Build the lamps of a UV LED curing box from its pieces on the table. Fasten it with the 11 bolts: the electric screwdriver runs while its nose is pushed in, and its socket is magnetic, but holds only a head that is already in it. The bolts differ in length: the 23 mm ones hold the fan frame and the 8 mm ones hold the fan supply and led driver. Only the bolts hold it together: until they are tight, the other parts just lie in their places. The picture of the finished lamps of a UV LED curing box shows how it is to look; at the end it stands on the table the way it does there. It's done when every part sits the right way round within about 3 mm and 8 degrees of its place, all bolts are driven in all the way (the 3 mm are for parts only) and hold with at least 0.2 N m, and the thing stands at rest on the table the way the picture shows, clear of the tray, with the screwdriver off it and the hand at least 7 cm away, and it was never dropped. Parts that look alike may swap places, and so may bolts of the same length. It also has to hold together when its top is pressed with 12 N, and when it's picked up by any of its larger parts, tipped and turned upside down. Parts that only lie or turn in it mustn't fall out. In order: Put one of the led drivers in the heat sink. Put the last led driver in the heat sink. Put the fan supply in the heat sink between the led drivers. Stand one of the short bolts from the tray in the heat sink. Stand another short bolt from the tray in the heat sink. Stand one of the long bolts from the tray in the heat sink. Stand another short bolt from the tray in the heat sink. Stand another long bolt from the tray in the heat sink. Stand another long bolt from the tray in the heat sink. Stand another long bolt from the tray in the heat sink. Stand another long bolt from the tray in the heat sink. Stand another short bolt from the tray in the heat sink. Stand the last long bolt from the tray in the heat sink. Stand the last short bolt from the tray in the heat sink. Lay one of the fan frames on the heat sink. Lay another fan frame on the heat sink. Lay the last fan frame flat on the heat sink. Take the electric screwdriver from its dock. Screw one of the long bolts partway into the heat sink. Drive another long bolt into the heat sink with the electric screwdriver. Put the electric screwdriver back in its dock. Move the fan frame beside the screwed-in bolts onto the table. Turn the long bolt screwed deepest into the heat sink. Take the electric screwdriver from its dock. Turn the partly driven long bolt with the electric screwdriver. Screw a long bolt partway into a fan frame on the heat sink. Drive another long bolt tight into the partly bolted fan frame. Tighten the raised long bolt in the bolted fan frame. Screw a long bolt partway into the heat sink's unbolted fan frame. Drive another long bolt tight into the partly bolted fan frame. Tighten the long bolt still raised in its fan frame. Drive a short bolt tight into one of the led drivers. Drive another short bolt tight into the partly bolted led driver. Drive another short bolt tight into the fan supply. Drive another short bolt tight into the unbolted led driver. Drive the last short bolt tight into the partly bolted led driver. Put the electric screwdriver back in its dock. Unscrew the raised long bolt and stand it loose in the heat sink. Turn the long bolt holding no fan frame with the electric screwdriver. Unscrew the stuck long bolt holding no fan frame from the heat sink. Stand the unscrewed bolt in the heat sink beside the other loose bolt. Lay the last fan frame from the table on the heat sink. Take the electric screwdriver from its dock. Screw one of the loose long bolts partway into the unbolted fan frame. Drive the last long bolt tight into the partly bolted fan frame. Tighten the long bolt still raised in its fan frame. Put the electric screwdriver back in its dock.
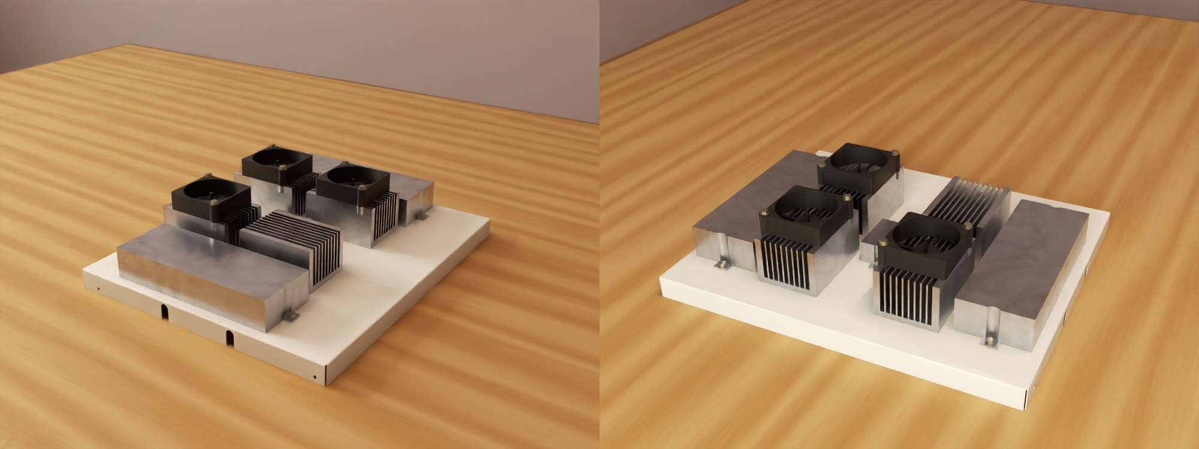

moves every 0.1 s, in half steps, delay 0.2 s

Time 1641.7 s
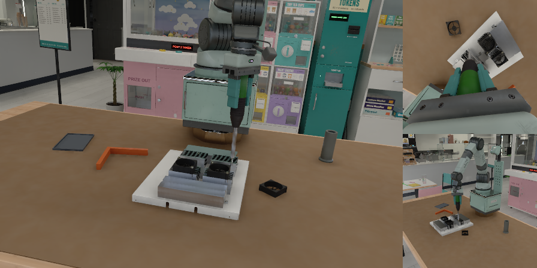C519 R526549456500600500430500428037e529430511

hold
R499500503
hold
R498500504
R499500503
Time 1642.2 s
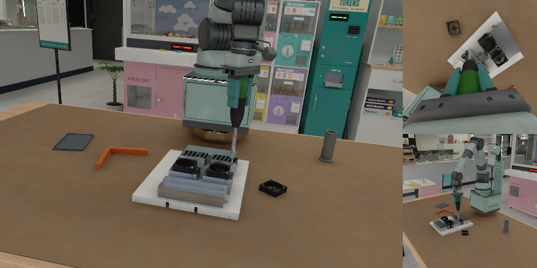C519 R526549457501600499430500428037e529430512

hold
R502500499
hold
hold
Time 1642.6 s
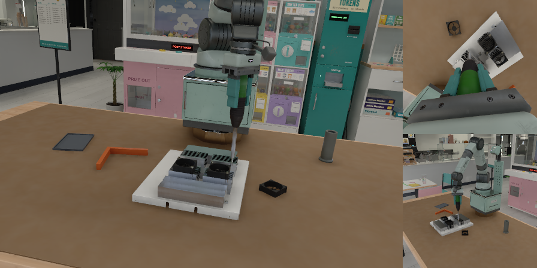C519 R526549457501600499430500428037e529430512

hold
hold
hold
R500498500501500502500
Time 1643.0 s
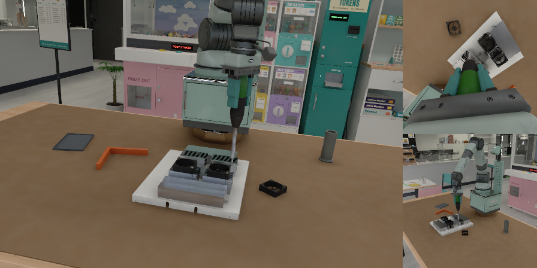C519 R526549456501600500430500428037e529430512

hold
R500498500
hold
hold
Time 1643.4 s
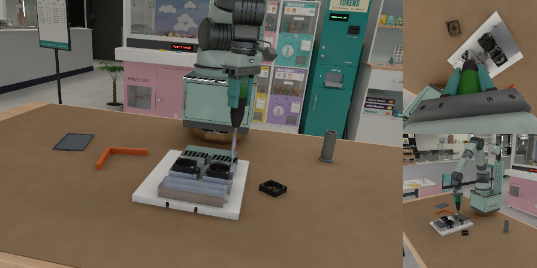C519 R526549456500600500430500428037e530430512

hold
R500500500500498500500
R500500500500492500500
R500500500500486500500
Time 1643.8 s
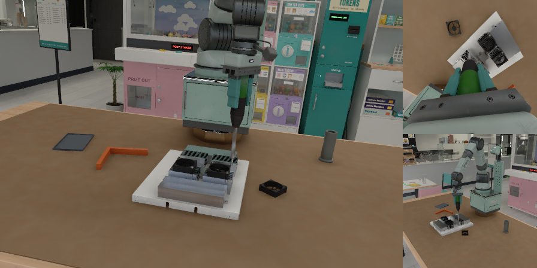C519 R526549456500600500430500428037e530430511

R500500500500482500500
R500500500500482500500
R500500500500486500500
R500500500500492500500
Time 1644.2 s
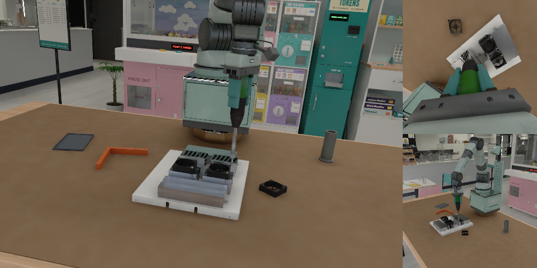C519 R526549456500600500439500421037e529430511

hold
hold
hold
hold
hold
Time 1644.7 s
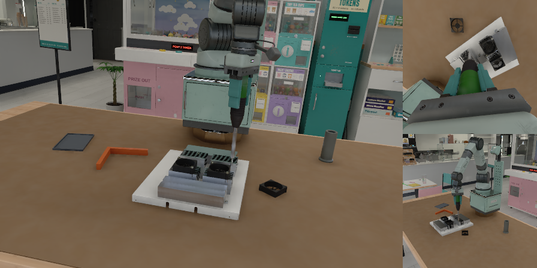C519 R526549456500600500442500419037e528430511

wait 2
R500500500500496500500
R500500500500492500500
R500500500500486500500
R500500500500482500500
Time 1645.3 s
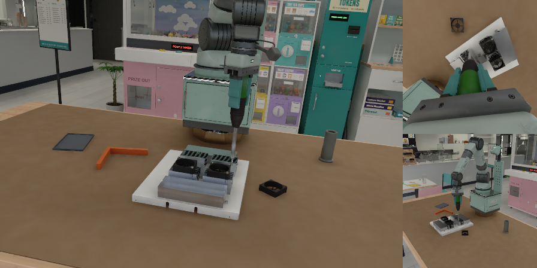C519 R526549456500600500444500417037e528430511

R500500500500482500500
R500500500500486500500
R500498500500492500500
hold
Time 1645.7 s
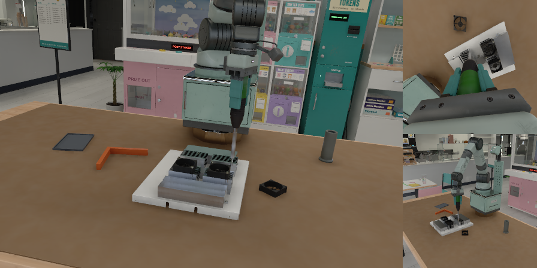C519 R526550456500600500454500411037e527430511

R500498500
hold
hold
hold
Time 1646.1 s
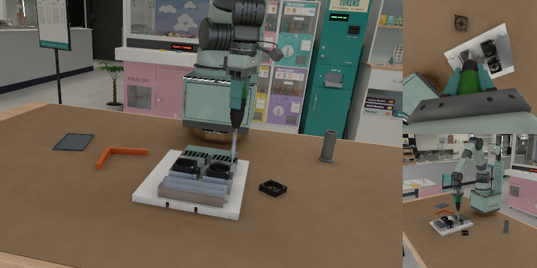C519 R526550456500600500456500410037e527430511

Re520504501
hold
R501498502501494502500
R498496501500480500500
R498496501500462500500
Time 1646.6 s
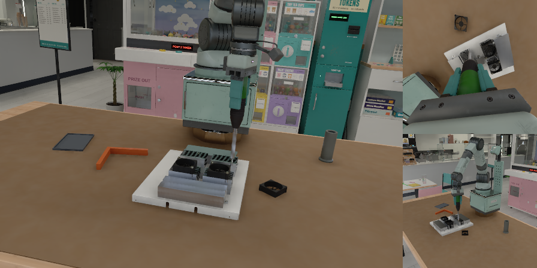C519 R526550456500600500456500410037e530431511

R498496501501442502500
R500496500501422502500
R498496501501400502500
R498496501501386502500
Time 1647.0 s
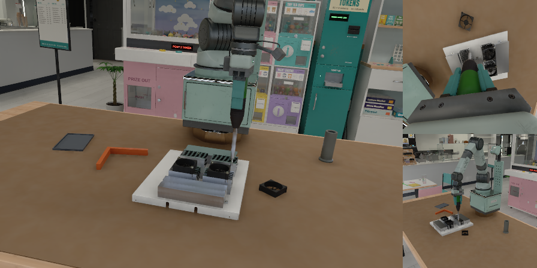C519 R526550457500600500486500401037e527430511

R498496501501380502500
R498496501501380502500
R498496501501378502500
R498496501501378502500
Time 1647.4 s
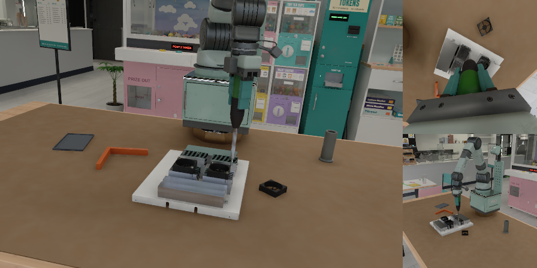C519 R526550457500600500562499422037e521430511

R499496498501378502500
R499496498501380502500
R499496498500380500500
R498496501500376500500
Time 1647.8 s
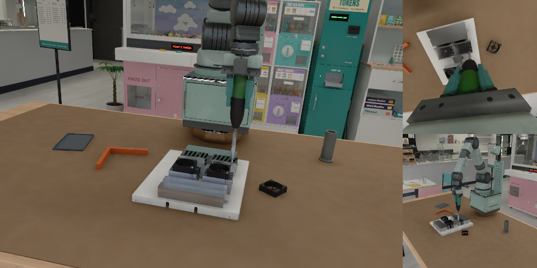C519 R526550457500600500600500497037e515430510

R500496500500380500500
R500496500500378500500
R500496500500378500500
R500496500500378500500
